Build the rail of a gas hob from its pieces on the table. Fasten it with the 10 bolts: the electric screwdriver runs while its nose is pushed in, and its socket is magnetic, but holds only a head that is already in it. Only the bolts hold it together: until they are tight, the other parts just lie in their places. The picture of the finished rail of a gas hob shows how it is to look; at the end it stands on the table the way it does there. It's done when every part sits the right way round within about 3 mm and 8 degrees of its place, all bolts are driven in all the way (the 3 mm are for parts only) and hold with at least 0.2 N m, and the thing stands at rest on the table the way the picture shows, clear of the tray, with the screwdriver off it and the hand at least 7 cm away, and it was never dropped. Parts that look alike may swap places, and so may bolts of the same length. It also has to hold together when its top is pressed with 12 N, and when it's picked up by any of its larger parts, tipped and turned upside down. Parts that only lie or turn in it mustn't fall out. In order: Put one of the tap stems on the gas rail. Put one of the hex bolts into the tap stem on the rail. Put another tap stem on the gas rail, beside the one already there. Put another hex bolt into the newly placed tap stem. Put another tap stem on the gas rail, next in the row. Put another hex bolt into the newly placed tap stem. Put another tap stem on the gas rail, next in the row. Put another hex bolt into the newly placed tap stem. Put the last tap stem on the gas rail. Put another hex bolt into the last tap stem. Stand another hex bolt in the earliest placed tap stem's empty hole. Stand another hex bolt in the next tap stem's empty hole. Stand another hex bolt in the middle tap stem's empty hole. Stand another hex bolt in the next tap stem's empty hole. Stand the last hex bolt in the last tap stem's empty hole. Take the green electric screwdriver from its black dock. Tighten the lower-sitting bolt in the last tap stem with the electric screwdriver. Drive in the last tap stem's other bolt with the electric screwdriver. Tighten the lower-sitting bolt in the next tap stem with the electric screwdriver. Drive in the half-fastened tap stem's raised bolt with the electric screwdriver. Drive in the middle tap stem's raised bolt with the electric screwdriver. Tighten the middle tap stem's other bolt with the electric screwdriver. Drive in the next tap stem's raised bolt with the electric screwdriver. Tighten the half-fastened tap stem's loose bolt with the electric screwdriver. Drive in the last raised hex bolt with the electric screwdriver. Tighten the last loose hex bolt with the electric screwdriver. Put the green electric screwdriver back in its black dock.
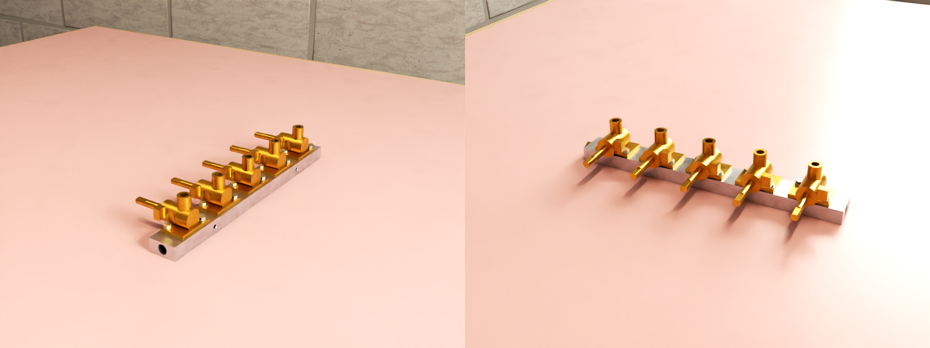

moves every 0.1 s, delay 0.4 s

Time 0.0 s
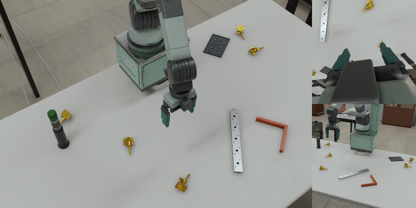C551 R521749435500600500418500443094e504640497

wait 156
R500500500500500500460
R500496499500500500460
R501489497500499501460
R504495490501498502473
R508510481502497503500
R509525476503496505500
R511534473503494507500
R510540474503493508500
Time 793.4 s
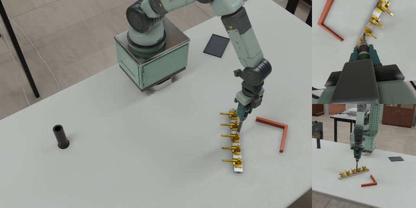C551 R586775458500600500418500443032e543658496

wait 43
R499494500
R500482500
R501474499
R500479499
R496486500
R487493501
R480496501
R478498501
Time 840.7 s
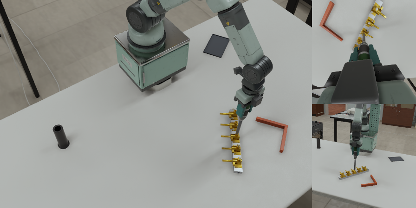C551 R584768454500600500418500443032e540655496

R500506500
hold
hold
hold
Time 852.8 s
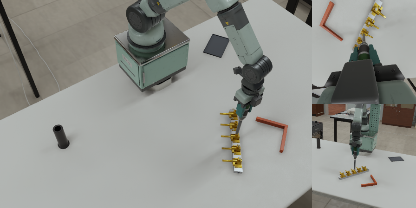C551 R583768454500600500418500443032e539655496

R500504500
hold
hold
hold
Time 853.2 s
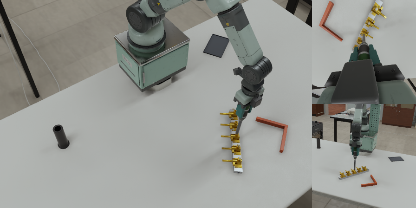C551 R583768453500600500418500443032e540655496

hold
hold
hold
hold
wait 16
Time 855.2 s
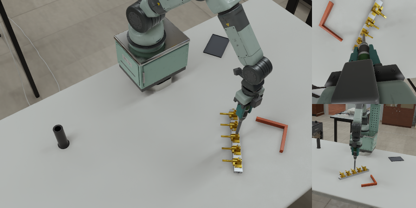C551 R583769453500600500418500443032e540655496

hold
hold
hold
hold
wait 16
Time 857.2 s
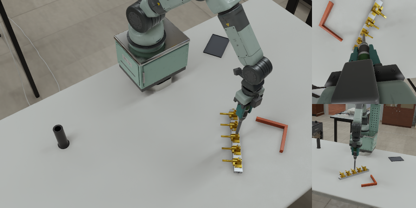C551 R583769453500600500418500443032e540655496

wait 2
R501503500
R502503500
hold
R502503500
hold
R502502499
R502501499
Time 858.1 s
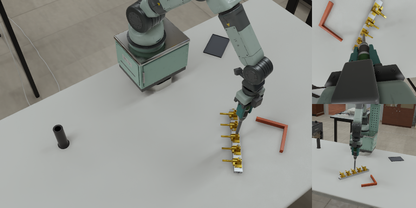C551 R584769453499600501418499443032e540656496

R502500500
R501500500
R501500500
R500498500
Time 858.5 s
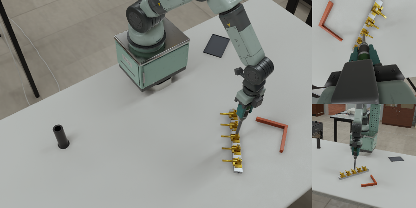C551 R584768453498600501418499443032e541656496

R500497500
hold
R499498500
hold
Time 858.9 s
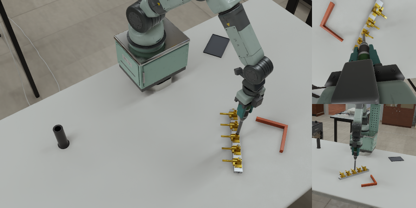C551 R584768453500600500418500443032e540656496

hold
hold
hold
hold
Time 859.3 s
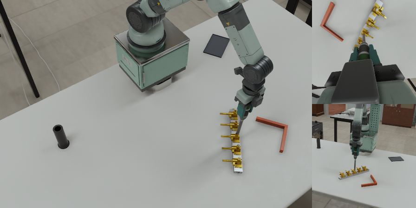C551 R584768453500600500418500443032e540655496

hold
hold
hold
hold
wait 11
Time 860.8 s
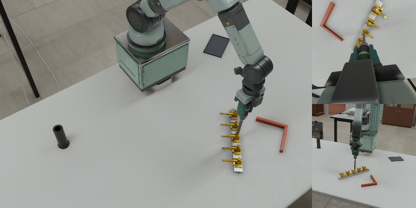C551 R584768453500600500418500443032e540655496

hold
hold
hold
hold
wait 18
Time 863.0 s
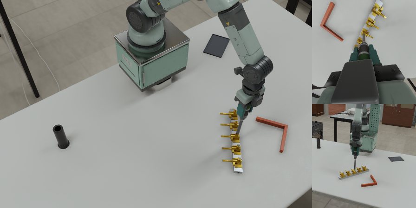C551 R584768453500600500418500443032e540655496

R500500500
hold
R500501500
R499502500
R499503501
R500503501
R500504501
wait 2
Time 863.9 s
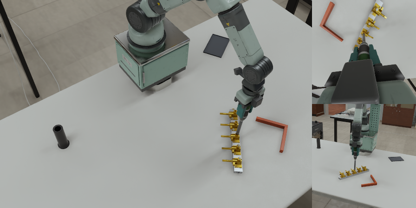C551 R584768453500600500418500443032e540655496

hold
hold
hold
hold
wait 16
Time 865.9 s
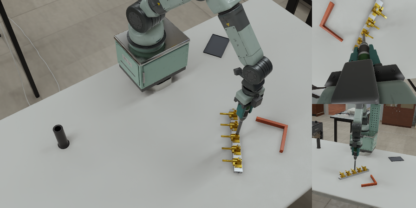C551 R584769454500600500418500443032e540656496

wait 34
R500499500
R500492500
R500489500
R500490500
R499492498
R496494494
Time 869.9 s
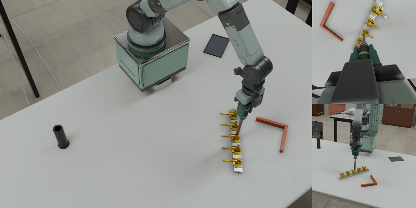C551 R584768454500600500418500443032e540655496

R494498491
R494504490
R495508492
R498509496
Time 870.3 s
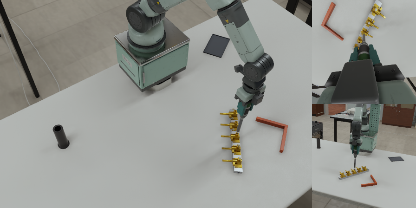C551 R584764453500600500418500443032e539654497

R500510500
R500511501
R500510500
R500509500
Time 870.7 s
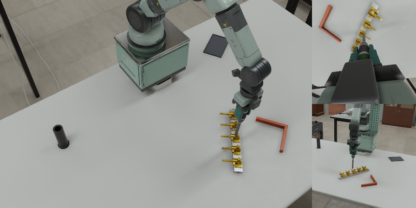C551 R581767449500600500418500443032e538655494

R500508500
R500507501
R500504500
R500502500
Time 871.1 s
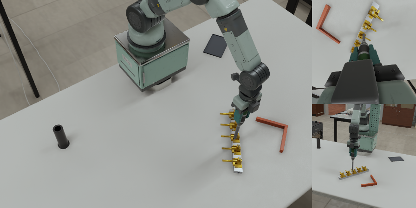C551 R581771449500600500418500443032e539657493

R500502500
hold
hold
hold
hold
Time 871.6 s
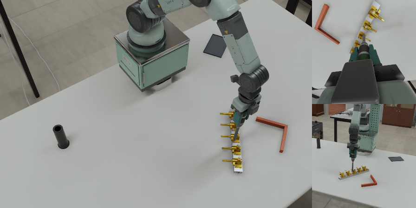C551 R581774449500600500418500443032e540659492

hold
hold
hold
hold
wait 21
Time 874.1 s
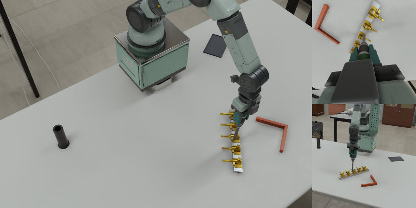C551 R581774450500600500418500443032e540659492

hold
hold
hold
hold
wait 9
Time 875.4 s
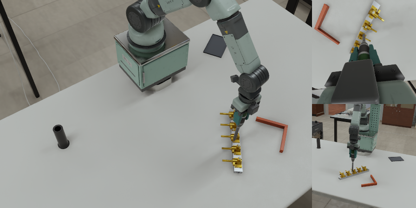C551 R581774450500600500418500443032e540659492

hold
hold
hold
hold
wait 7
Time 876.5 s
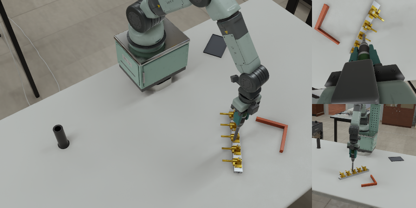C551 R581774450500600500418500443032e540659492

hold
hold
hold
hold
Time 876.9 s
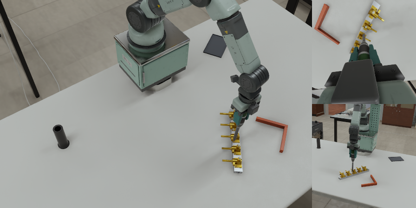C551 R581774450500600500418500443032e540659492

hold
hold
hold
hold
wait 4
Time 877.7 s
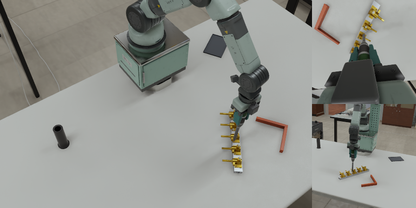C551 R581774450500600500418500443032e540659492

hold
hold
hold
hold
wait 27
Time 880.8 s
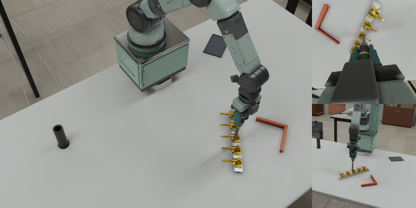C551 R581774449500600500418500443032e540659492

hold
hold
hold
hold
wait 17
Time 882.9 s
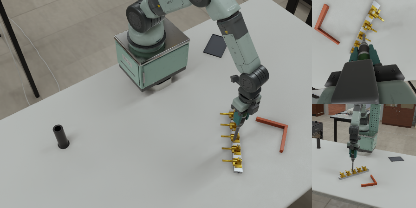C551 R581774449500600500418500443032e540659492

hold
hold
hold
hold
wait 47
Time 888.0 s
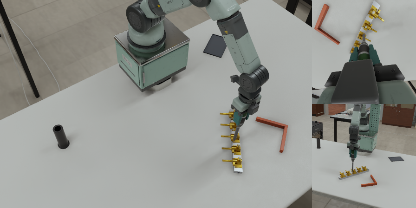C551 R581774450500600500418500443032e540659492

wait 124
R500498500
R500497500
R500496500
R500496500
R500496500
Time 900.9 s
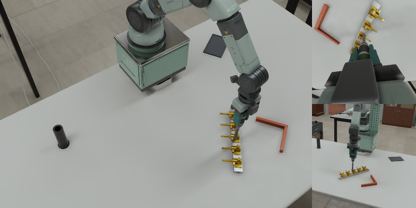C551 R581774450500600500418500443032e540659492

R500496500
R500495500
R500493500
R500492500
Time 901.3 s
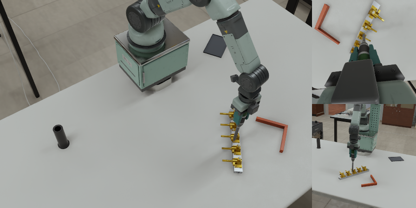C551 R581773450500600500418500443032e540658492

R500492500
R500493500
R500493500
R500494500
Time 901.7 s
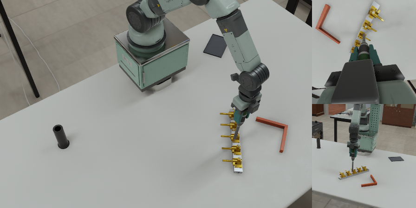C551 R581771450500600500418500443032e539657493

hold
hold
hold
hold
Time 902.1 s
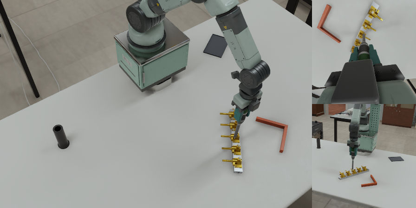C551 R581768450500600500418500443032e539656494

hold
hold
hold
hold
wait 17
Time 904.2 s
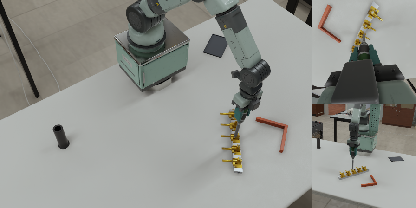C551 R581768450500600500418500443032e538656494

hold
hold
hold
hold
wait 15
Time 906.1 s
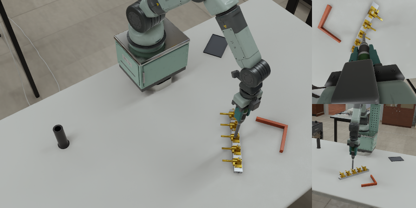C551 R581768450500600500418500443032e538656494

hold
hold
hold
hold
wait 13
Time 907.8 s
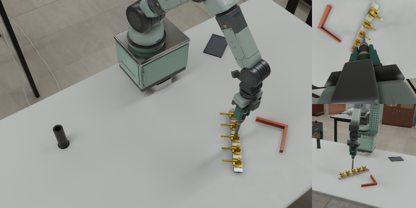C551 R581768450500600500418500443032e538656494

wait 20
R500498500
R500495500
R500491500
R500488500
R501487500
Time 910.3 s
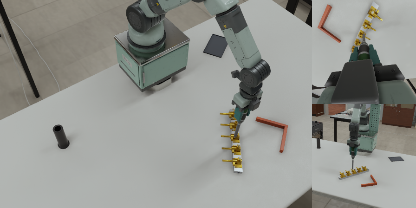C551 R581768450500600500418500443032e538656494

R501489500
R500492500
R500495500
hold
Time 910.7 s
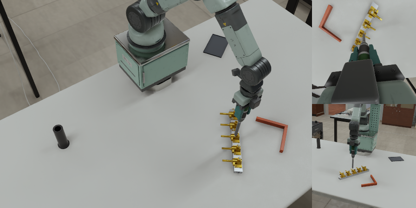C551 R581765450500600500418500443032e537654495

R500499500
hold
hold
hold
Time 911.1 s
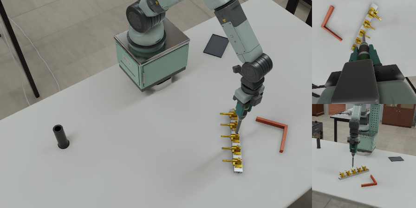C551 R581761450500600500418500443032e536653496

hold
hold
hold
hold
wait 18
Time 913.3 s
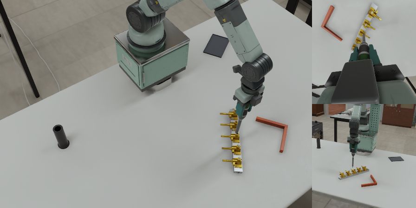C551 R581761450500600500418500443032e536653496

hold
hold
hold
hold
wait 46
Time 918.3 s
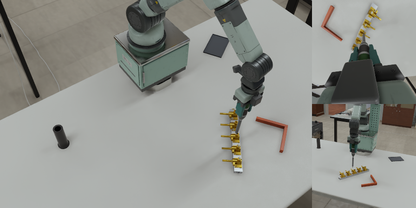C551 R581761450500600500418500443032e536653496

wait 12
R500502500
R500507500
R500513500
R500516500
R500516500
R501513500
R500511500
R500508500
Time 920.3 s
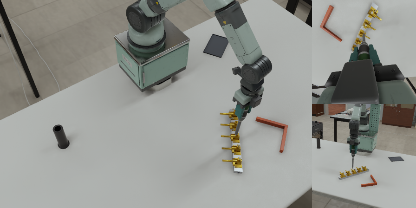C551 R581764450500600500418500443032e537654495

R500505500
R500503500
hold
R500500500
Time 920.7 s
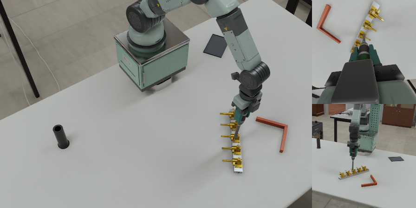C551 R581771450500600500418500443032e539657493

hold
hold
hold
hold
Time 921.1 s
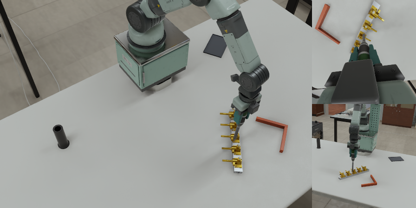C551 R581773450500600500418500443032e540658492

hold
hold
hold
hold
R500500499
R500501499
R500501500
R500501500
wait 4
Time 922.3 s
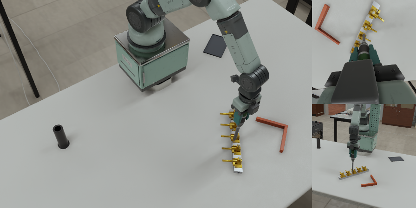C551 R581773449500600500418500443032e540658492

hold
hold
hold
hold
R501500500
hold
R501501500
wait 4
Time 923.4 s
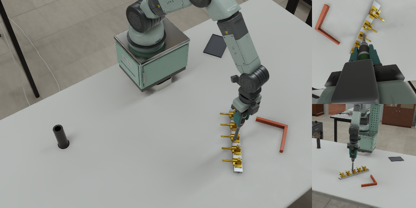C551 R582774449500600500418500443032e541659492

hold
hold
hold
hold
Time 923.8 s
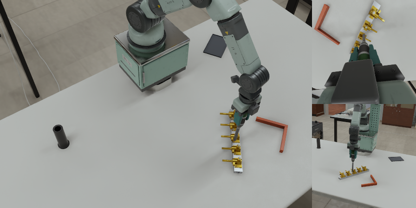C551 R582774449500600500418500443032e541659492

R500500500
hold
R500501501
R500501500
R500502500
R500502500
R500502500
hold
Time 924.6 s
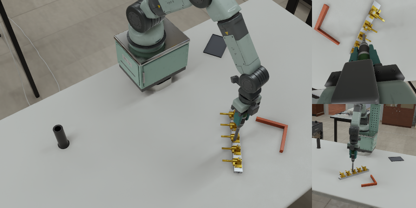C551 R582775450500600500418500443032e541659492

hold
R500499500
hold
hold
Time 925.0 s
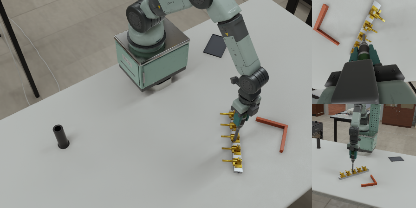C551 R582776449500600500418500443032e541660491

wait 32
R500500500
R500502500
R500504501
R499506501
hold
hold
R499504501
